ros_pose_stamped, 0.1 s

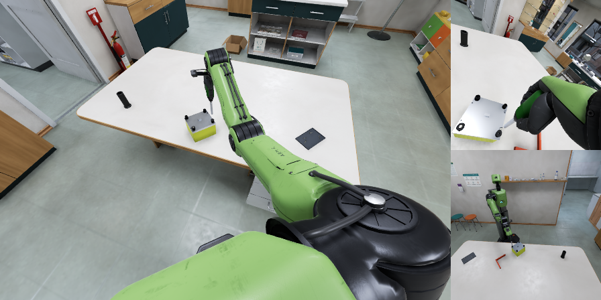R 738 -203 1028, -1 2 -100, 99 -15 -1, 28, tips 16 24 124, 24 66 125, 6 67 126, -10 43 56. Base. Head -22 56. Camera 117 -27 1505, 52 -21 -83, -38 -93 0
pose: {position: {x: 0.7379, y: -0.2027, z: 1.0277}, orientation: {x: -0.757, y: -0.653, z: -0.006, w: 0.010}}
gripper: {position: 0.0280}
thumb: {thumb_x: 0.0161, thumb_y: 0.0237, thumb_z: 0.1241}
index: {index_x: 0.0244, index_y: 0.0662, index_z: 0.1252}
middle: {middle_x: 0.0063, middle_y: 0.0671, middle_z: 0.1256}
ring: {ring_x: -0.0099, ring_y: 0.0428, ring_z: 0.0556}
base: {forward: 0.0000, left: 0.0000, turn_left: 0.000}
head: {pan: -0.385, tilt: 0.977}

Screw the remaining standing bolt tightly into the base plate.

pose: {position: {x: 0.7356, y: -0.1927, z: 1.0295}, orientation: {x: -0.748, y: -0.663, z: -0.005, w: 0.011}}
gripper: {position: 0.0129}
thumb: {thumb_x: 0.0194, thumb_y: 0.0556, thumb_z: 0.1120}
index: {index_x: 0.0211, index_y: 0.0495, index_z: 0.1198}
middle: {middle_x: 0.0055, middle_y: 0.0514, middle_z: 0.1196}
ring: {ring_x: -0.0099, ring_y: 0.0426, ring_z: 0.0559}
base: {forward: 0.0003, left: 0.0000, turn_left: 0.000}
head: {pan: -0.385, tilt: 0.975}
